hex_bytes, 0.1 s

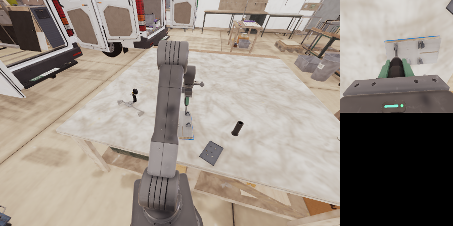R 123 575 739, 2 100 -1, -5 -1 -100, 32. Base. Camera 736, 0 68 73, 100 0 0

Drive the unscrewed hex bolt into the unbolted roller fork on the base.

7FD7FA819800800800FFF800800800
